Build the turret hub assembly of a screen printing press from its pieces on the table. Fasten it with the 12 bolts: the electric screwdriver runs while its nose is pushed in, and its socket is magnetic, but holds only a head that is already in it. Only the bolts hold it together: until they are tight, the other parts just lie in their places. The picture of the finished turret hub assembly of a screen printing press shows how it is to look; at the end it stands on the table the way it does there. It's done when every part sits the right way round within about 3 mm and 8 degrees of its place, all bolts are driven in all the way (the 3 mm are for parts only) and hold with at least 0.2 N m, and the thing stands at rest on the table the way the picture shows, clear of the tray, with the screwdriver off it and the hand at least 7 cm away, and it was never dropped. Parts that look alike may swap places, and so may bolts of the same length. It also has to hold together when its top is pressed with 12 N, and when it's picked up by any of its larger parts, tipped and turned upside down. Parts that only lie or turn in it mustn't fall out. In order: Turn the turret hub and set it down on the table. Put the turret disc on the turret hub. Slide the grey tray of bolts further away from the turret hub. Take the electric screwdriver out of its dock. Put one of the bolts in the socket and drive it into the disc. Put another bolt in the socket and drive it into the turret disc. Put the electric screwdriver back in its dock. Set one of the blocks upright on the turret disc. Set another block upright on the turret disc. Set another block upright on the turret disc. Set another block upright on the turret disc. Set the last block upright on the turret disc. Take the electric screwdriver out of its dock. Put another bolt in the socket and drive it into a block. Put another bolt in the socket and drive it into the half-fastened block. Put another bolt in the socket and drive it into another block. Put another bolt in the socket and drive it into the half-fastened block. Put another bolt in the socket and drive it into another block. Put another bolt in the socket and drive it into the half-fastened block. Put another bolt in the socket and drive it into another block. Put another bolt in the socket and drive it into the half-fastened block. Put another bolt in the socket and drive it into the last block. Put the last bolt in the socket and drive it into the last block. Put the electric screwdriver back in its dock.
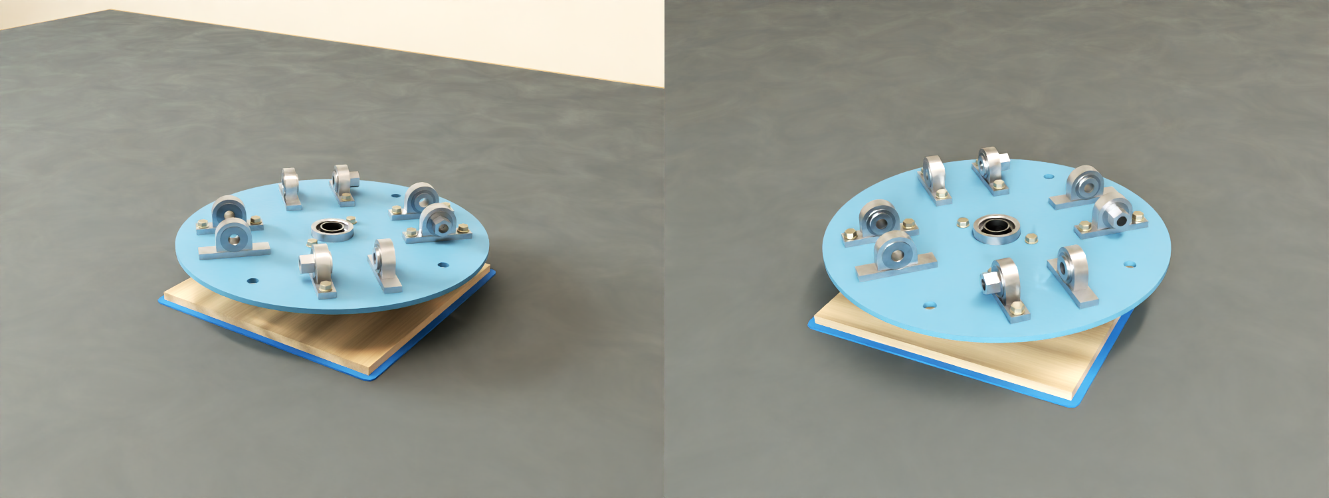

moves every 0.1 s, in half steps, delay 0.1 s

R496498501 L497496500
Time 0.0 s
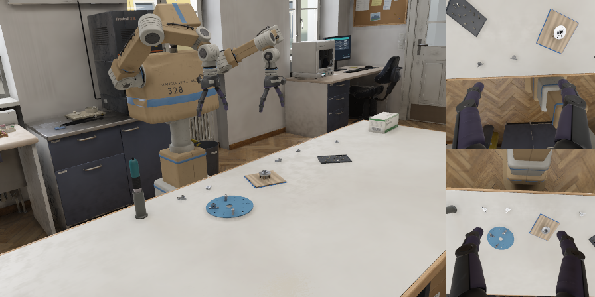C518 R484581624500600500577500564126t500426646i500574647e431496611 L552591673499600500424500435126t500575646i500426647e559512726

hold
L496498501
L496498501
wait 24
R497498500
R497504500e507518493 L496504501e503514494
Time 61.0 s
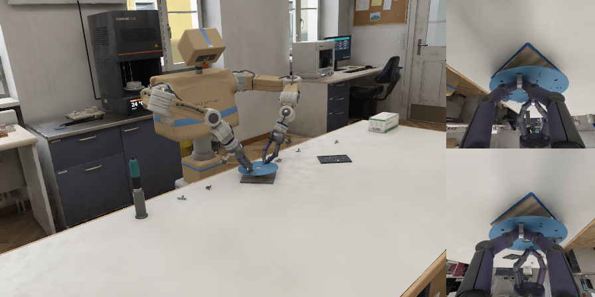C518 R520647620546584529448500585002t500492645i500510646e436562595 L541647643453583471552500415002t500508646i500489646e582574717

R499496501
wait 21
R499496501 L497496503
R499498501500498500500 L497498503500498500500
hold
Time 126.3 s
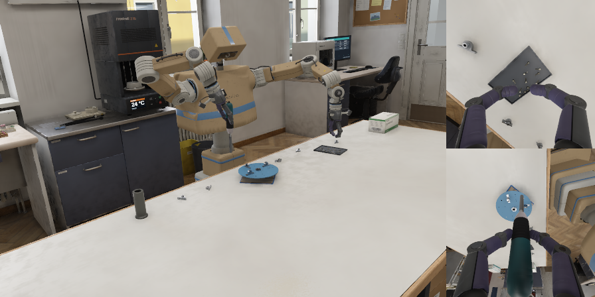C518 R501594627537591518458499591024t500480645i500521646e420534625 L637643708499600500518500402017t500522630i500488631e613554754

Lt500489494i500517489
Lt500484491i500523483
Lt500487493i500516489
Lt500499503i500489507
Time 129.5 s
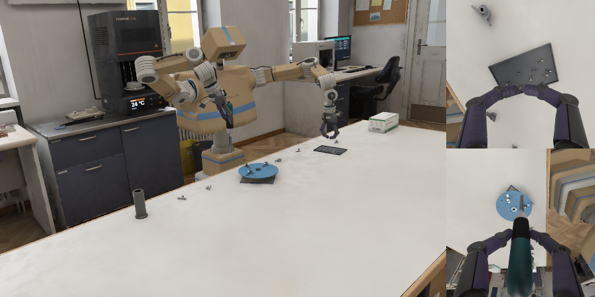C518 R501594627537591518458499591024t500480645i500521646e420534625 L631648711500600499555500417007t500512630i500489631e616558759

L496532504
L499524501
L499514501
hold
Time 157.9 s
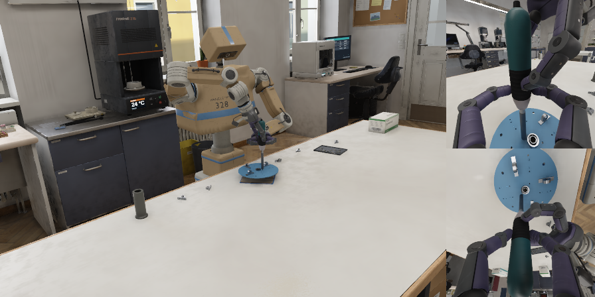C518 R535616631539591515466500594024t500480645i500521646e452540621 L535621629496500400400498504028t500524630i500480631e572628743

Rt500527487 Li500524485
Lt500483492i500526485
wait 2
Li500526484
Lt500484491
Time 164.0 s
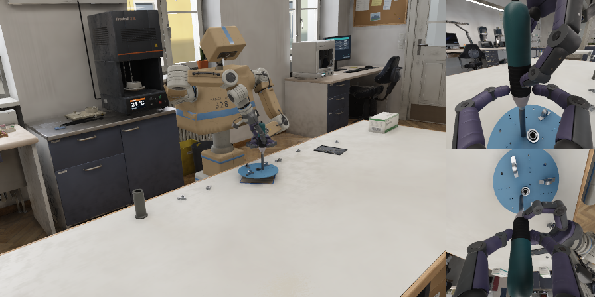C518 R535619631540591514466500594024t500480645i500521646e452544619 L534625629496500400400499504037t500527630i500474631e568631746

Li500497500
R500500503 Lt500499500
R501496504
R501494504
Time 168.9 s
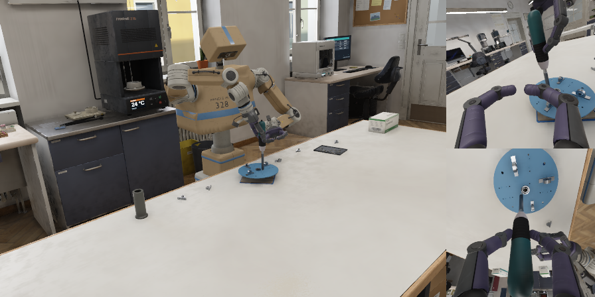C518 R535617631540591515466500594024t500480645i500521646e452543620 L554626655496506400405529506010t500513631i500486631e589627768

L588500560514504468500t500490492i500521486
L590500559518504470500t500488493i500518488
L590502556522506471500t500501503i500491505e563404559
L588506557527506473500
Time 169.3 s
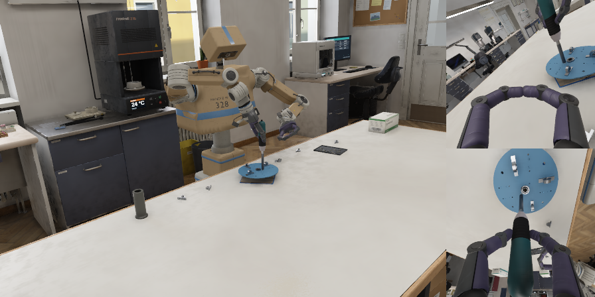C518 R535617631540591515466500594024t500480645i500521646e452543620 L573627667496519402414550513000t500510626i500498626e604613783

L585508560531508474500
L586508557535510476500
L587510556538510476500i500498501
L588512554542512478500
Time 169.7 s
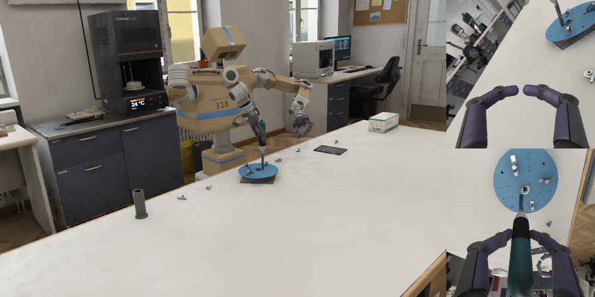C518 R535617631539591514466500594024t500480645i500521646e452543620 L592630680496542409426560531006t500512630i500489630e612592796

L588514554548514478500
L589516552553514478500
L587520550560516480500e521458440
L585524547567520481500
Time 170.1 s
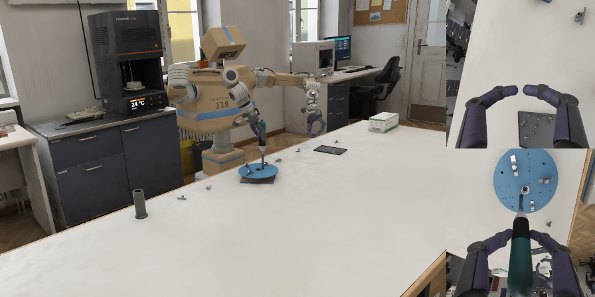C518 R535617631539591514466500594024t500480645i500521646e452543620 L611635692497571429440555558007t500512630i500489630e615580798

L576526544574522483500
L557528535574522486500e510448352
L540528523568520488500e493438345
L532532514557514491500e479452356
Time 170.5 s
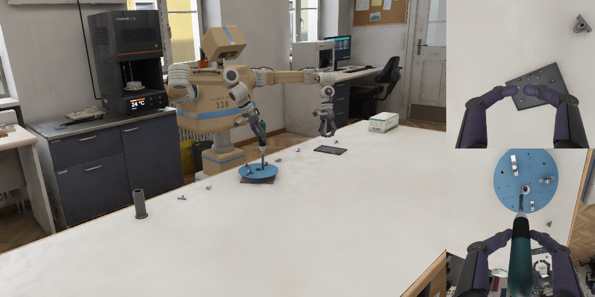C518 R536617631539591514466500594024t500480645i500521646e452543620 L626643702497596473457523587007t500512630i500488630e619571776

Re504500502 L524536511544510492500e469474376
L514536506526506493500
L504536502e485502457
L499532501
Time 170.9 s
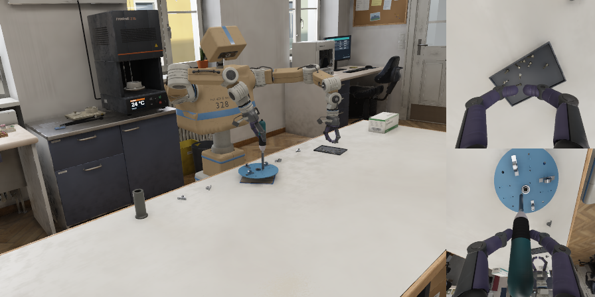C518 R535617631539591514466500594024t500480645i500521646e452542620 L631652705500600499463501593007t500512630i500488630e615565753

L499516499
L497506500
hold
hold
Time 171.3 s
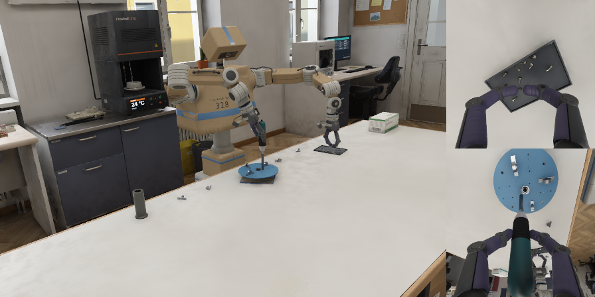C518 R535617631539591514466500594024t500480645i500521646e452543620 L631656704500600500463500593007t500512630i500488630e614567751

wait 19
L497498503500502500500
L499506501500510500500
L499518501500522500500
L497520500500522500500e495506486
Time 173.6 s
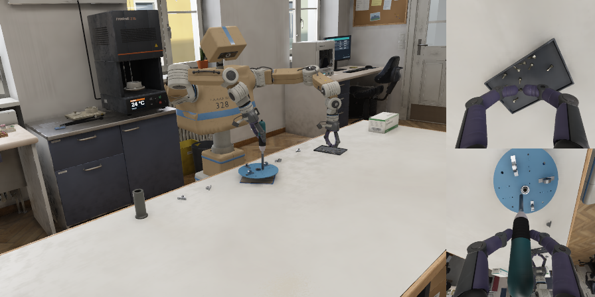C518 R535617631539591514466500594024t500480645i500521646e452543620 L631657704500600500469501595007t500512630i500488630e614567751

L497514500499516499500
L499508501499510499500
L500508503500506500500
L499508501
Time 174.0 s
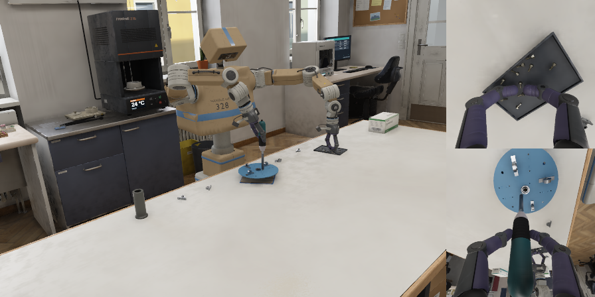C518 R535617631540591514466500594024t500480645i500521646e452543620 L632661704501600499479501598007t500512630i500488630e614568750

L499506501
hold
L497500503
hold
hold
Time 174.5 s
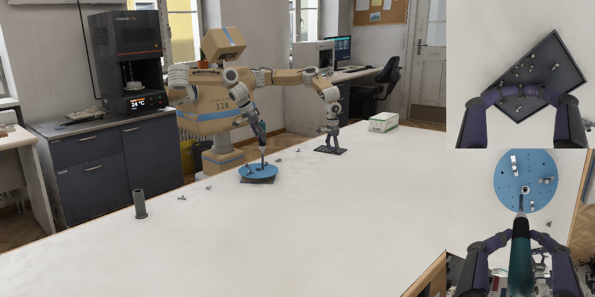C518 R535617631539591514466500594024t500480645i500521646e452543620 L632662704501600499480501598007t500512629i500489630e614569750

Lt500500501
Lt500496501i500504501
hold
L499500501t500496500i500505500
Lt500496500i500505500
Lt500500499i500502499
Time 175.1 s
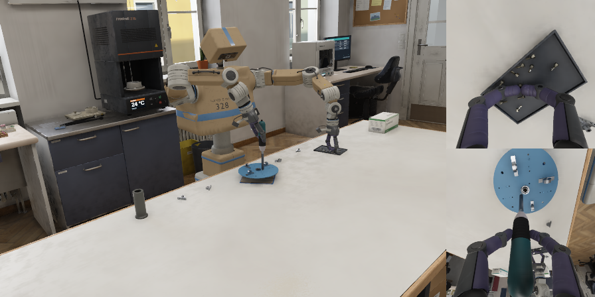C518 R535617631539591514466500594024t500480645i500521646e452543620 L632662704501600499480501598000t500508630i500492630e614569750

Lt500499498i500504497
hold
L497498503t500497499i500504498
L497494503
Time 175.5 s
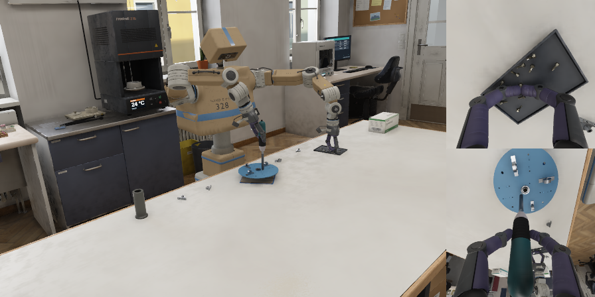C518 R535617631539591515466500594024t500480645i500521646e452543620 L632662704500600499480501598000t500508629i500494629e614569749

L497490503
L499486501t500498499
L499482501
L499482501
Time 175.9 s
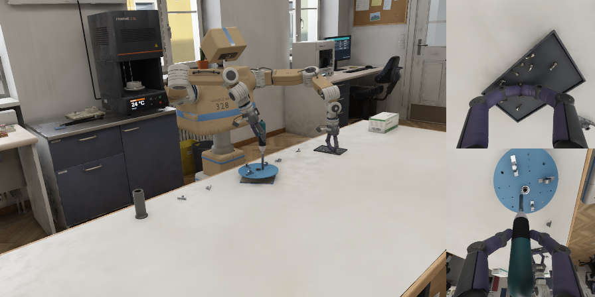C518 R535617631539591515466500594024t500480645i500521646e452543620 L632661704501600499480501598000t500507629i500493630e614568750

L497488503
hold
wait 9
L496494501
R499492501 L496488501
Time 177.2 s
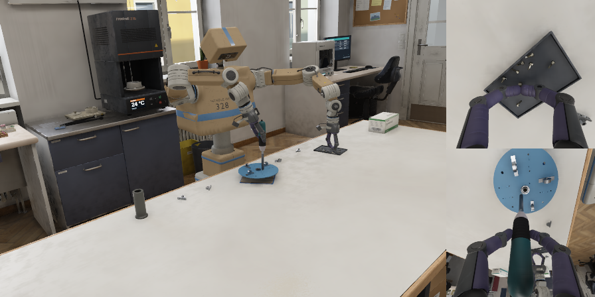C518 R535617631539591514466500594024t500480645i500521646e452543620 L632659704500600499480501598000t500507629i500493630e614567750

R497486503 L494482500497498500500
R497480503 L490476498496494501500
R498472504 L486474497491492502500
R501462504 L479476492487490504500
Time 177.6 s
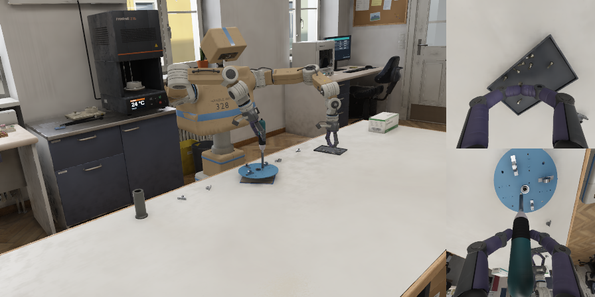C518 R535615631539591514466500594024t500480645i500521646e452542620 L631656704500600498478502598000t500507629i500493630e614566752

R507454507 L474482489484488504500
R512448513 L468488486481486504500
R522452521 L467490485480484505500
R530460527 L468490483481484506500
